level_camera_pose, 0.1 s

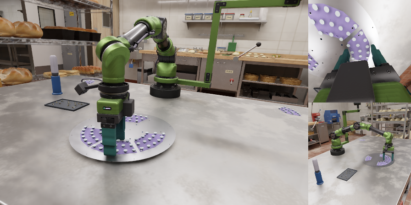R -87 242 410, 1 100 -1, -10 -1 -99, 67. Camera 263, 2 30 95, 100 -5 0
R478560353501600499490499401067

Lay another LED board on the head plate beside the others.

R478557353501600499489499401067
